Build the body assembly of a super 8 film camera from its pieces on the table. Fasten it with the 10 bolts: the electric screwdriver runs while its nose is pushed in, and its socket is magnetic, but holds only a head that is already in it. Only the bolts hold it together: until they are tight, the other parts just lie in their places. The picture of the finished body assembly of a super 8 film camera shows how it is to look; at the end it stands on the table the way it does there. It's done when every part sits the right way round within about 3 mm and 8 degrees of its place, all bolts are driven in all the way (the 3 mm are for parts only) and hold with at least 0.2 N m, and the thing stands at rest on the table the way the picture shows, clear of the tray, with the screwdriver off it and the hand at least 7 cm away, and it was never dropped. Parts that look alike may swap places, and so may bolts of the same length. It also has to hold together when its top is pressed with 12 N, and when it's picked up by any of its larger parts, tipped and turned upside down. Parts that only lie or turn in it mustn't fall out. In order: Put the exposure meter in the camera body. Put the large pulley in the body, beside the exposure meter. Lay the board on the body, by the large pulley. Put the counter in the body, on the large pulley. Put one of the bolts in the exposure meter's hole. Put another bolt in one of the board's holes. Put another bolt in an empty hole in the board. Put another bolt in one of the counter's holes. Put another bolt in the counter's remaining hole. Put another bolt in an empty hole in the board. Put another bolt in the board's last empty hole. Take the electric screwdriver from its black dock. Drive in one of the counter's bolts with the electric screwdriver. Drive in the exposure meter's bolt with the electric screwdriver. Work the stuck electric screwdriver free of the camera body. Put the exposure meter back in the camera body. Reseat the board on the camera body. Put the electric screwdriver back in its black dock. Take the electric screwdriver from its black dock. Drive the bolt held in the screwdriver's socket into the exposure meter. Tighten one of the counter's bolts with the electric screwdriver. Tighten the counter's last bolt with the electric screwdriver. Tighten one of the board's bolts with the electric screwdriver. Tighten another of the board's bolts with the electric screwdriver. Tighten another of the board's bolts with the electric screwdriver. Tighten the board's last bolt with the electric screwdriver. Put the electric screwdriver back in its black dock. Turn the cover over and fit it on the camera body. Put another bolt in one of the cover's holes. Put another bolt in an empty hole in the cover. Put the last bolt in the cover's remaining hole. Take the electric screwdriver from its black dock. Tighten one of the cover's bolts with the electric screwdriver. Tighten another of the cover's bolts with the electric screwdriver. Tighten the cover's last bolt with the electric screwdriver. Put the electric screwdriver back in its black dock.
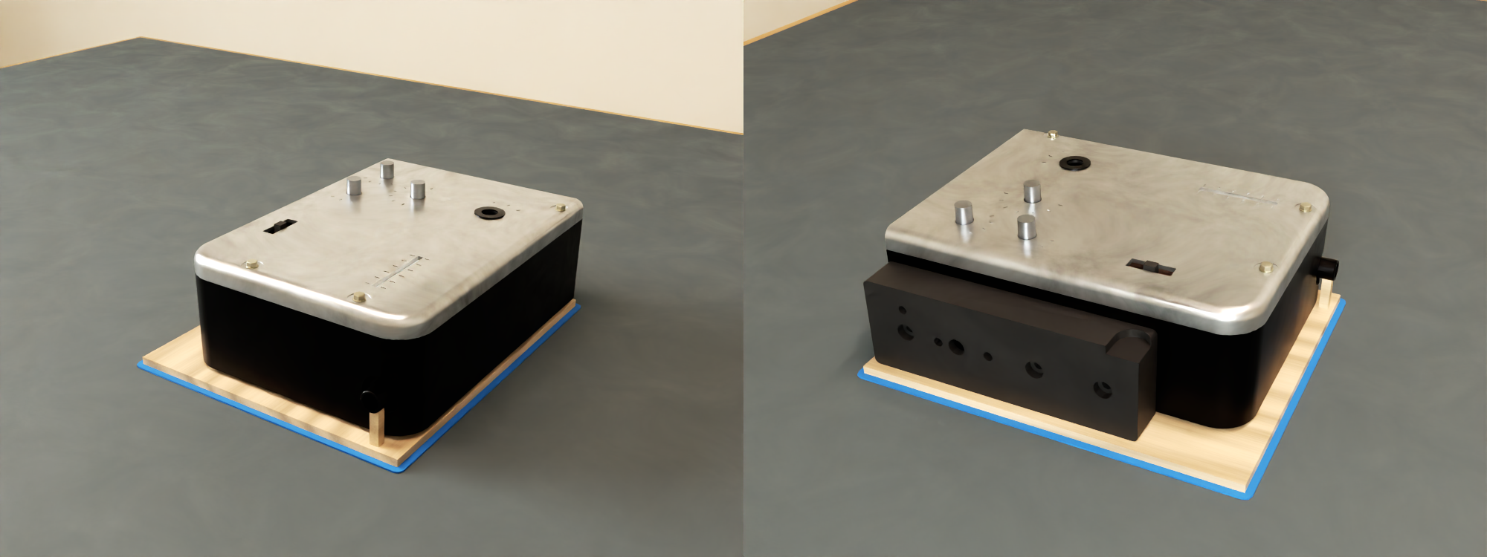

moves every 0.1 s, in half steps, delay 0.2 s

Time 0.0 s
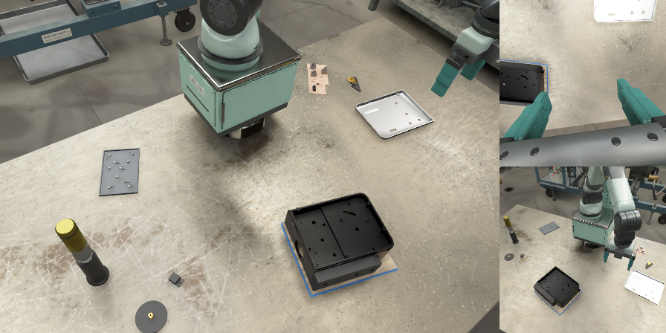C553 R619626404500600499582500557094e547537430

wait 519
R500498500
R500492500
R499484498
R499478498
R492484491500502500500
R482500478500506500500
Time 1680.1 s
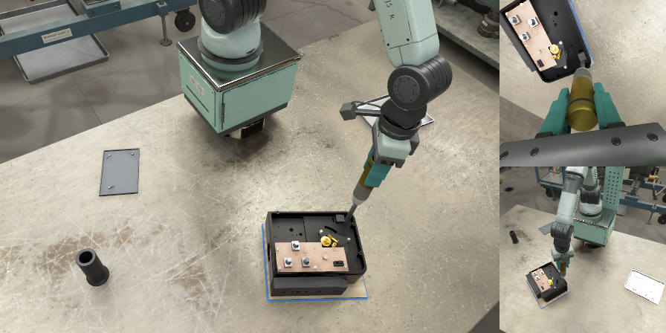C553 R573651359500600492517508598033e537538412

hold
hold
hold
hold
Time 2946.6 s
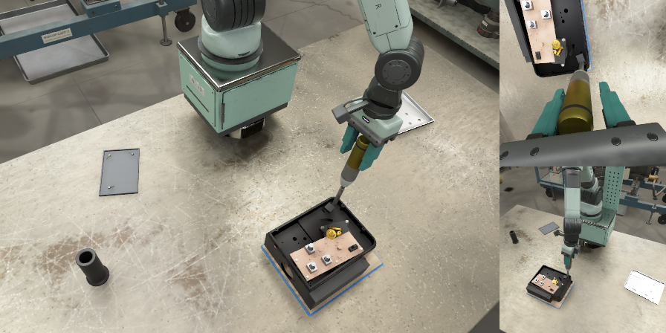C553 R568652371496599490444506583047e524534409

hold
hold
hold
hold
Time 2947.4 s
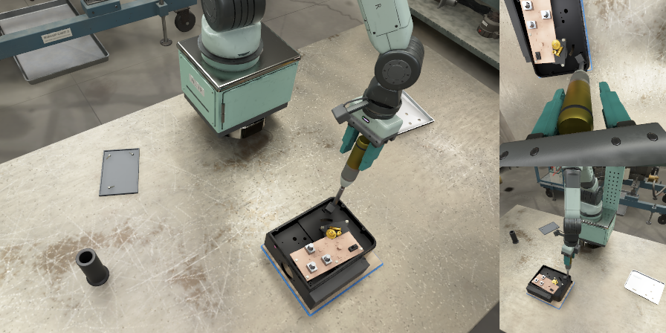C553 R567652371496599490444506583047e524534409

R505500490504500502500
hold
R501500497
hold
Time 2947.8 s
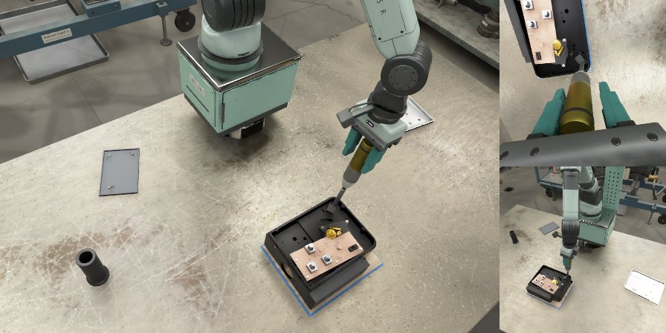C553 R568652369494600493444503583046e525536407

hold
hold
hold
hold
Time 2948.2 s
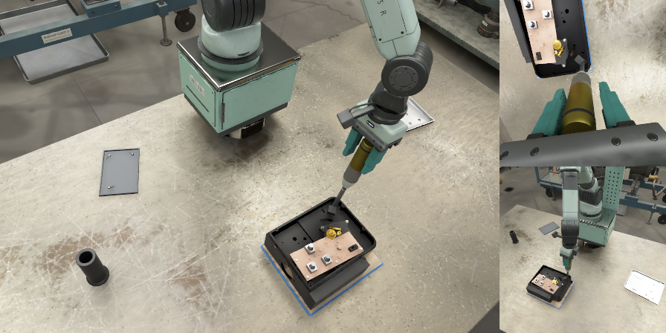C553 R568652369494600493444503583046e525536407

hold
hold
hold
hold
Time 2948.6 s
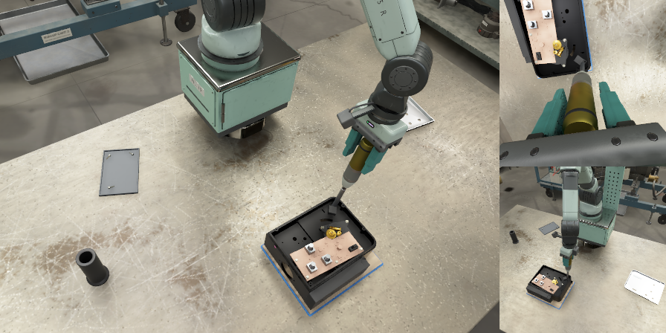C553 R568652369494600493444503583046e525536407

hold
hold
hold
hold
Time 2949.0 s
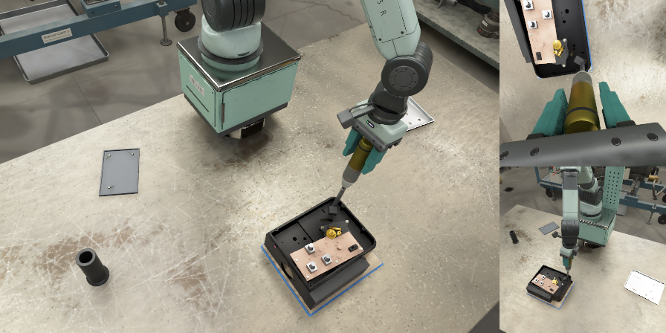C553 R568652369494600493444503583046e525536407

hold
hold
hold
hold
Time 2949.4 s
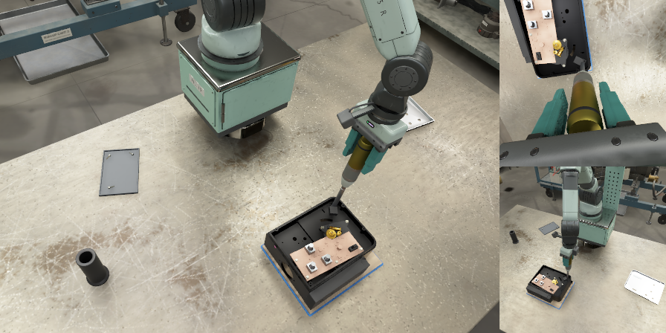C553 R568652369494600493444503583046e525536407

hold
hold
hold
hold
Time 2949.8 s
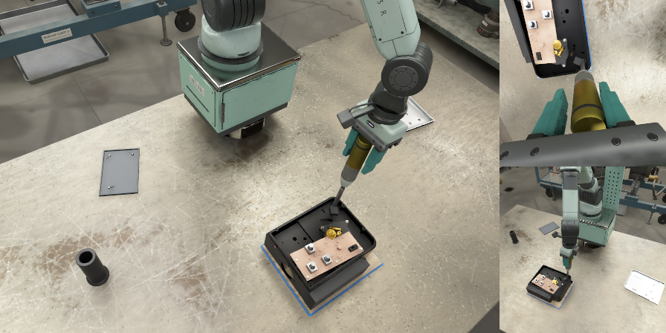C553 R568652369494600493444503583046e525536407

hold
hold
hold
hold
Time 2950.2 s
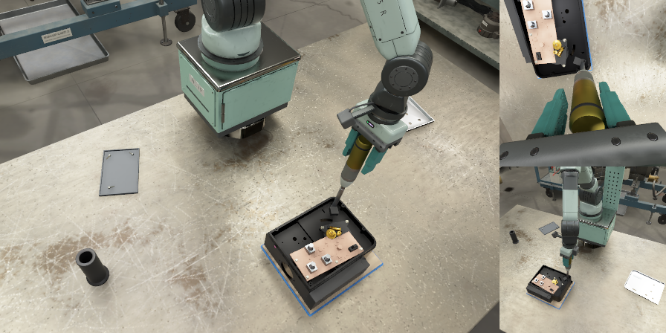C553 R568652369494600493444503583046e525536407

hold
hold
hold
hold
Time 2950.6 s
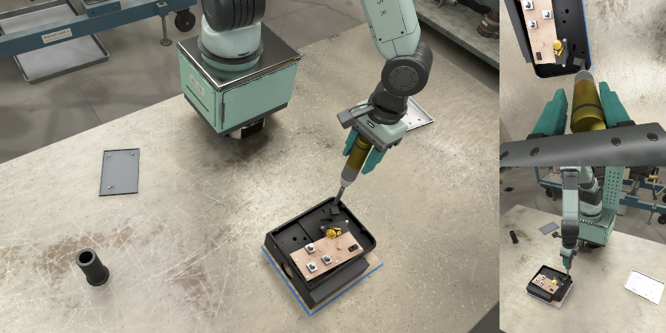C553 R568652369494600493444503583046e525536407

hold
hold
hold
hold
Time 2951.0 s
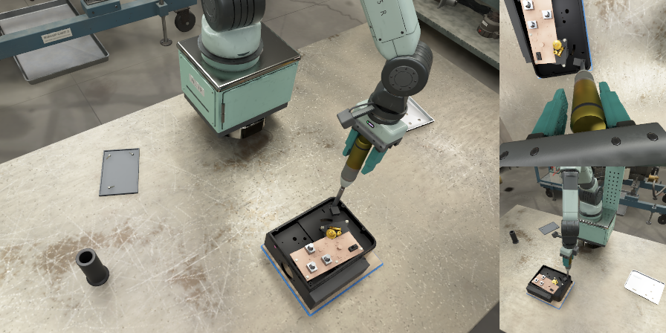C553 R568652369494600493444503583046e525536407

hold
hold
hold
hold
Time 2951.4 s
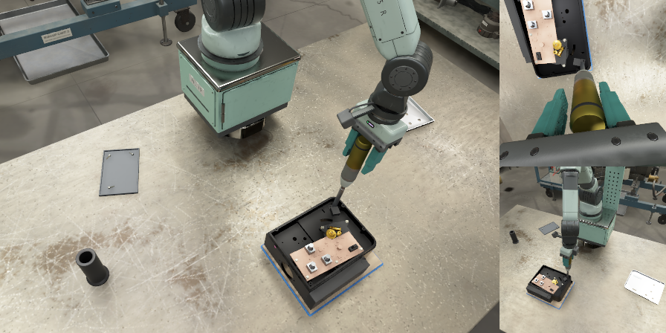C553 R568652369494600493444503583046e525536407

hold
hold
hold
hold
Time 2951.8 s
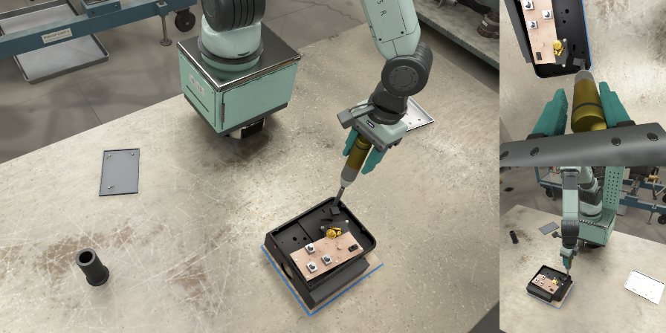C553 R568652369494600493444503583046e525536407

hold
hold
hold
hold
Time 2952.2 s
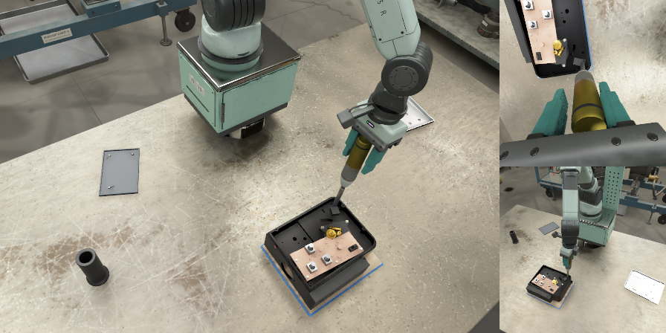C553 R568652369494600493444503583046e525536407

hold
hold
hold
hold
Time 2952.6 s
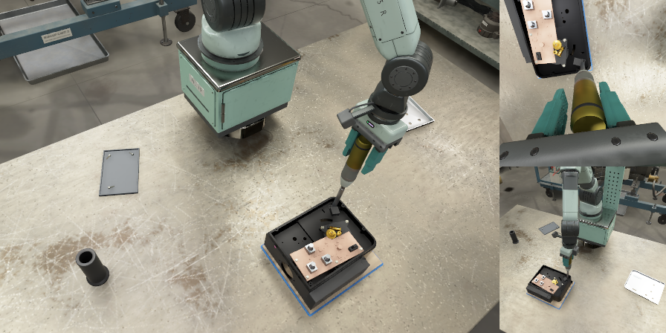C553 R568652369494600493444503583046e525536407

hold
hold
hold
hold
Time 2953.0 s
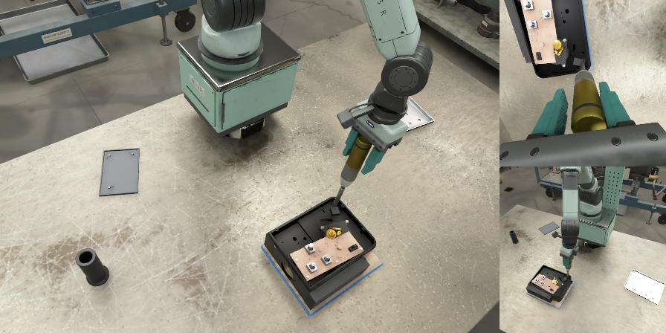C553 R568652369494600493444503583046e525536407

hold
hold
hold
hold
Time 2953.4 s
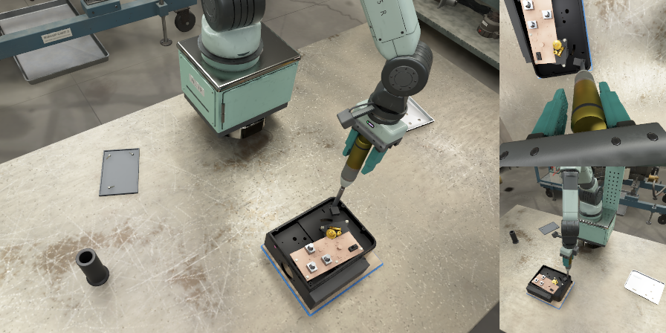C553 R568652369494600493444503583046e525536407

hold
hold
hold
hold
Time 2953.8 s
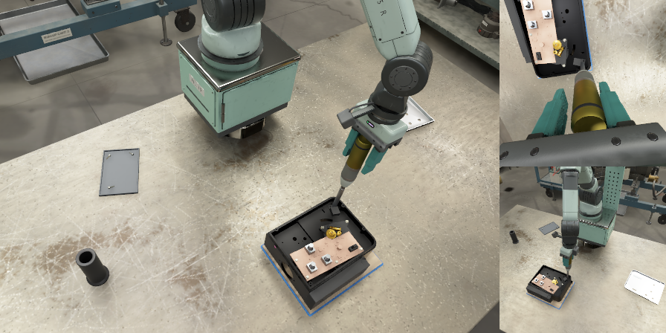C553 R568652369494600493444503583046e525536407

hold
hold
hold
hold
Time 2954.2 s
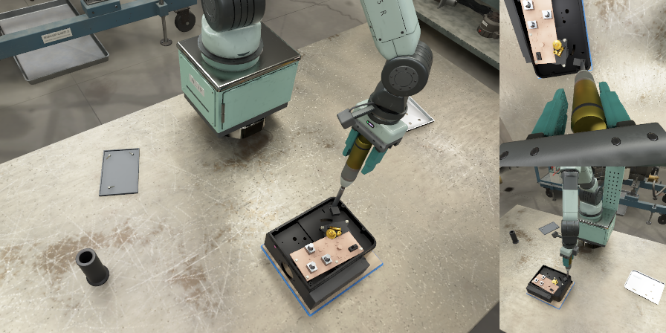C553 R568652369494600493444503583046e525536407

hold
hold
hold
hold
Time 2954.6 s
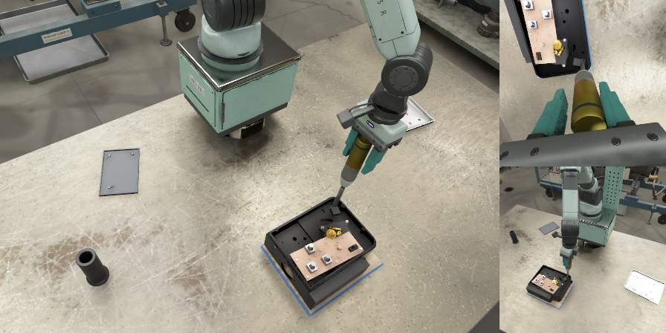C553 R568652369494600493444503583046e525536407

hold
hold
hold
hold
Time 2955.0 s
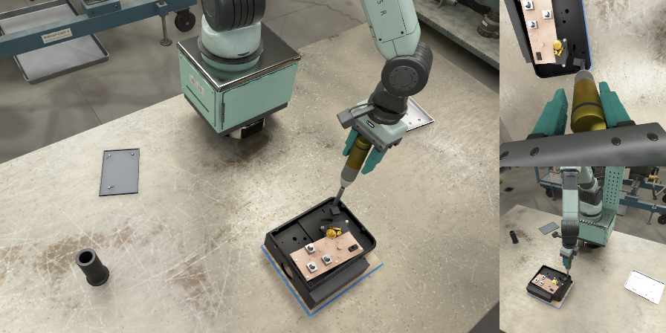C553 R568652369494600493444503583046e525536407

hold
hold
hold
hold
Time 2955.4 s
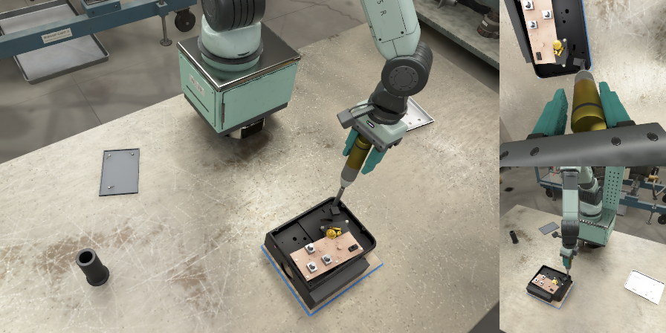C553 R568652369494600493444503583046e525536407

hold
hold
hold
hold
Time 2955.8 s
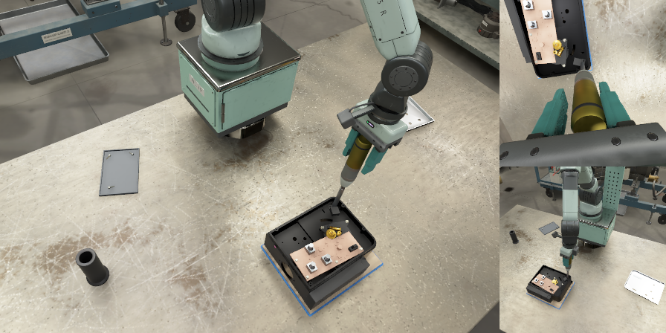C553 R568652369494600493444503583046e525536407

hold
hold
hold
hold
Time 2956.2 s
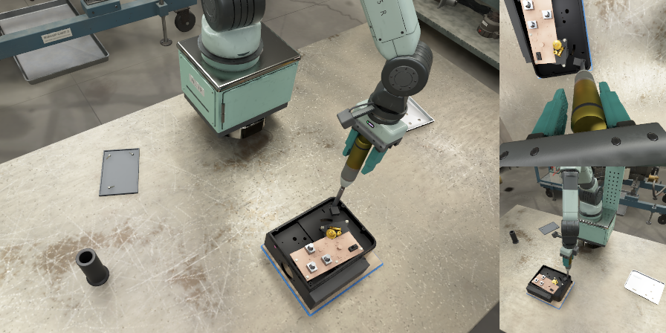C553 R568652369494600493444503583046e525536407

hold
hold
hold
hold
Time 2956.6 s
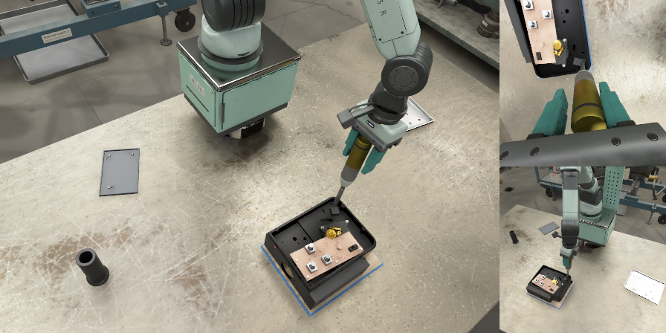C553 R568652369494600493444503583046e525536407

hold
hold
hold
hold
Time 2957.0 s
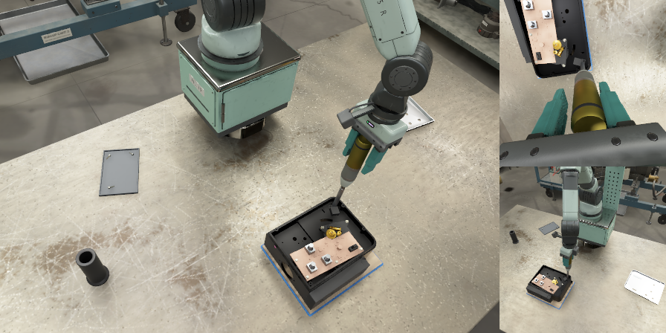C553 R568652369494600493444503583046e525536407

hold
hold
hold
hold
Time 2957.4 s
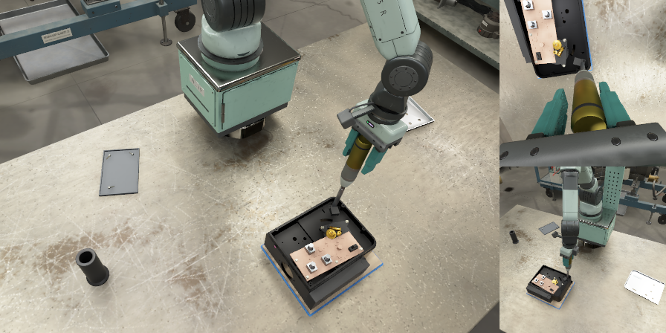C553 R568652369494600493444503583046e525536407

hold
hold
hold
hold
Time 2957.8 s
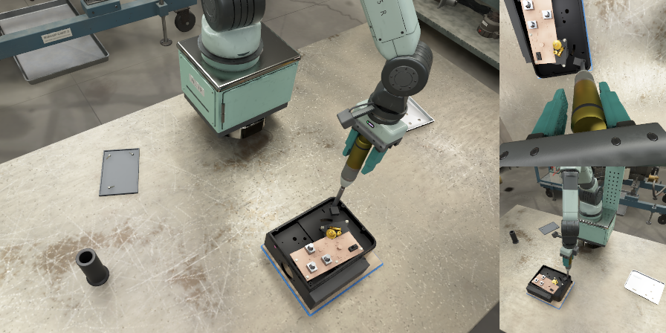C553 R568652369494600493444503583046e525536407

hold
hold
hold
hold
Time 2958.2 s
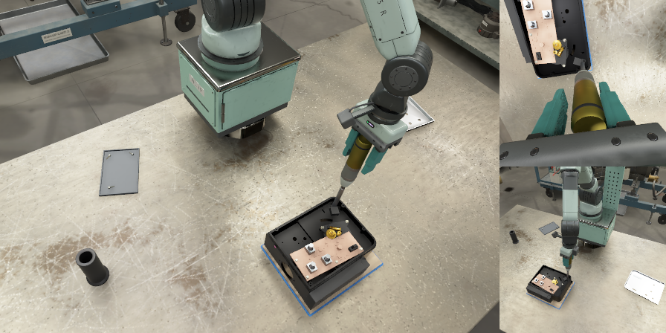C553 R568652369494600493444503583046e525536407

hold
hold
hold
hold
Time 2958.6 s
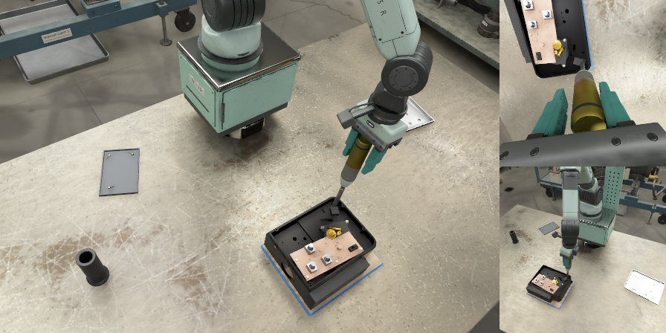C553 R568652369494600493444503583046e525536407

hold
hold
hold
hold
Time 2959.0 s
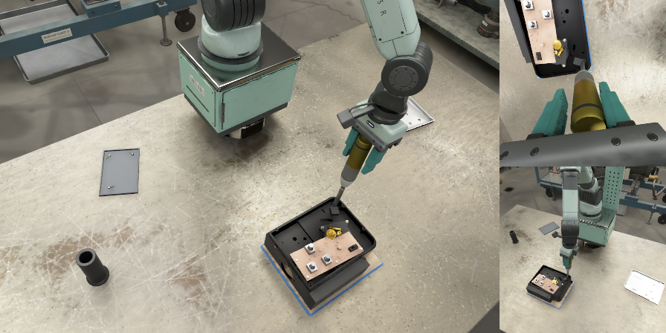C553 R568652369494600493444503583046e525536407

hold
hold
hold
hold
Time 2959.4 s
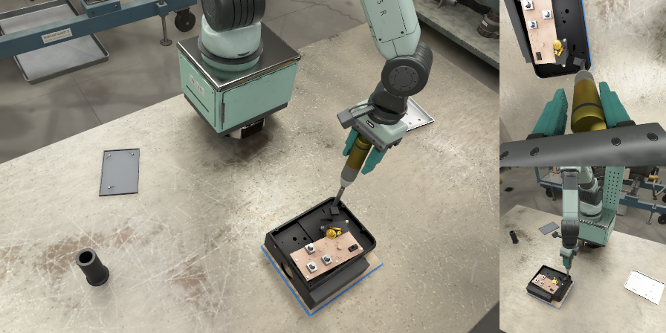C553 R568652369494600493444503583046e525536407

hold
hold
hold
hold
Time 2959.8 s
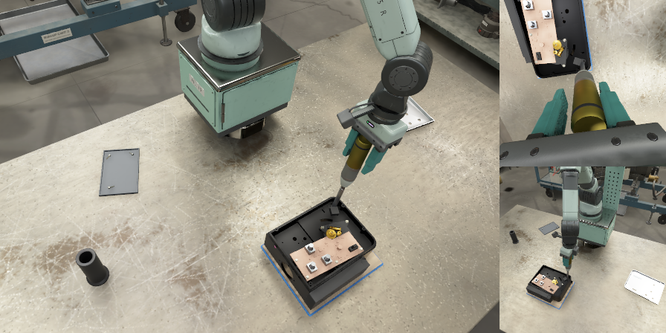C553 R568652369494600493444503583046e525536407

hold
hold
hold
hold
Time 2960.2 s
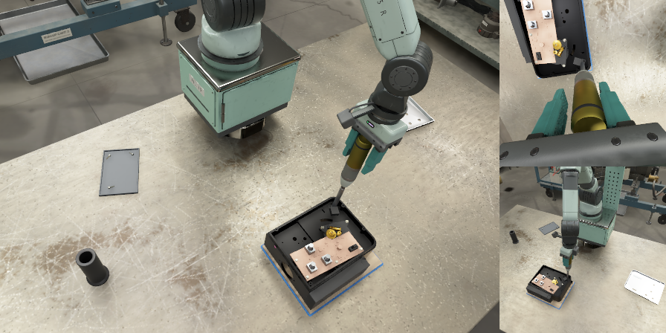C553 R568652369494600493444503583046e525536407

hold
hold
hold
hold
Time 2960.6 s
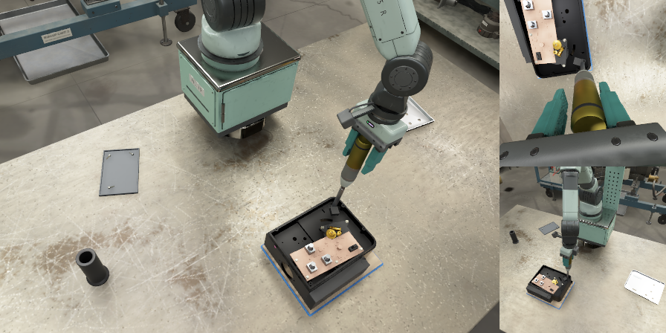C553 R568652369494600493444503583046e525536407

hold
hold
hold
hold
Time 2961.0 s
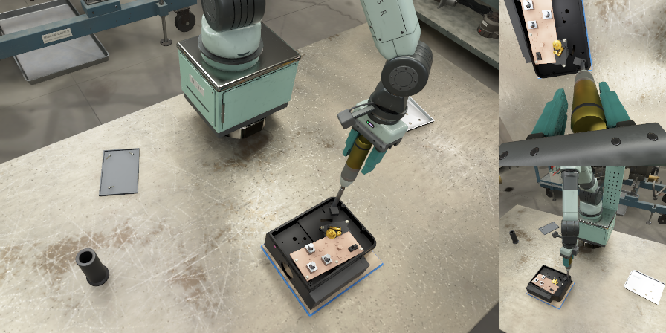C553 R568652369494600493444503583046e525536407

hold
hold
hold
hold
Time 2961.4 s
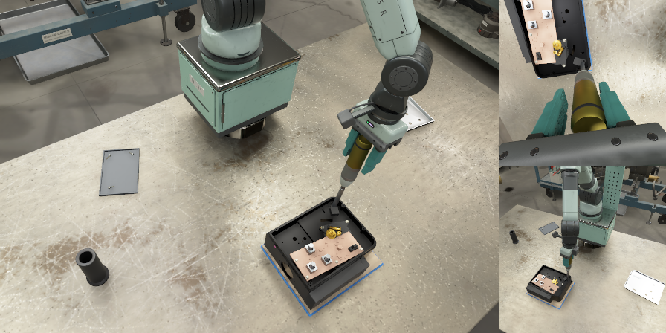C553 R568652369494600493444503583046e525536407

hold
hold
hold
hold
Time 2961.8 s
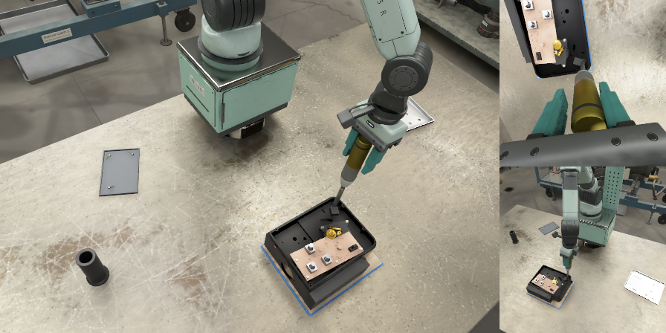C553 R568652369494600493444503583046e525536407

hold
hold
hold
hold
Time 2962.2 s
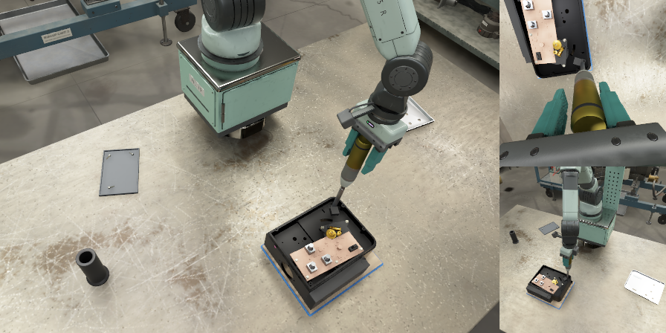C553 R568652369494600493444503583046e525536407

hold
hold
hold
hold
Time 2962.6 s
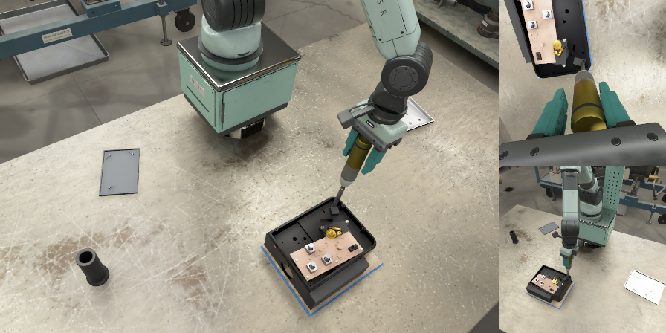C553 R568652369494600493444503583046e525536407

hold
hold
hold
hold
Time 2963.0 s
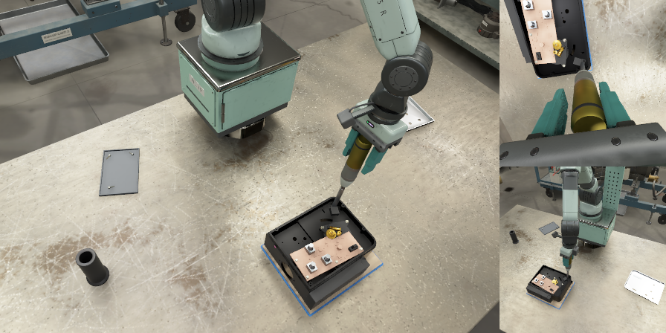C553 R568652369494600493444503583046e525536407

hold
hold
hold
hold
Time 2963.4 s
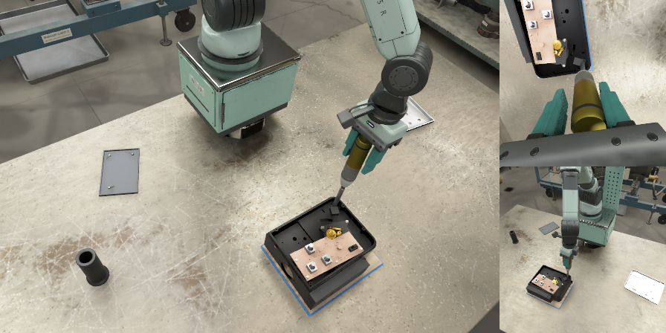C553 R568652369494600493444503583046e525536407

hold
hold
hold
hold
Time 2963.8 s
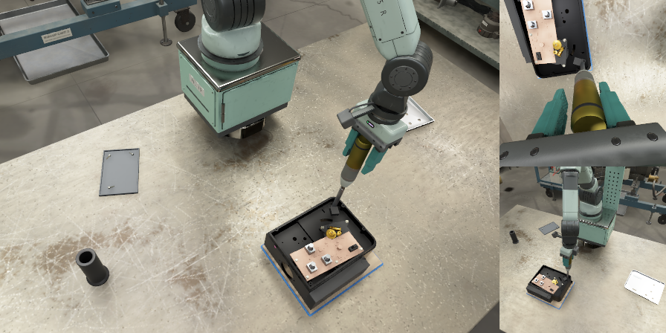C553 R568652369494600493444503583046e525536407

hold
hold
hold
hold
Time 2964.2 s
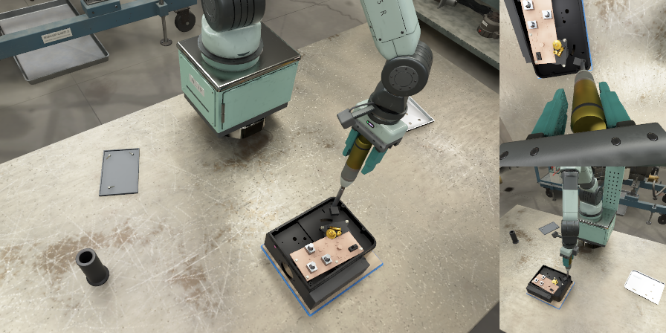C553 R568652369494600493444503583046e525536407

hold
hold
hold
hold
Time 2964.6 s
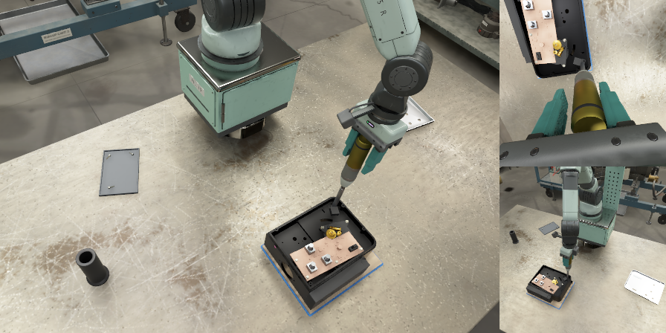C553 R568652369494600493444503583046e525536407

hold
hold
hold
hold
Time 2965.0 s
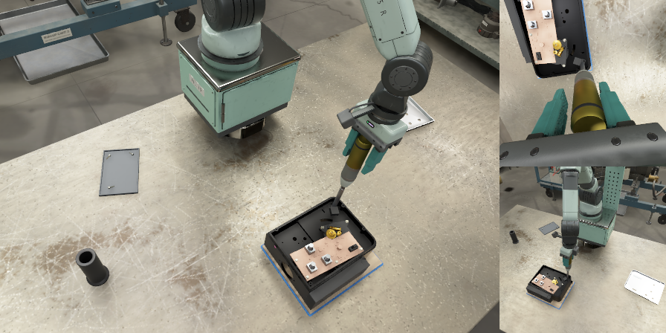C553 R568652369494600493444503583046e525536407

hold
hold
hold
hold
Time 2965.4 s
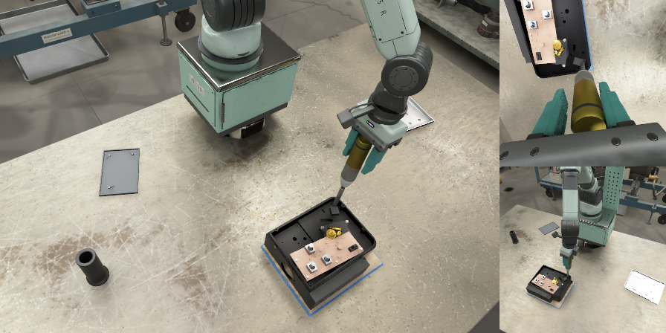C553 R568652369494600493444503583046e525536407

hold
hold
hold
hold
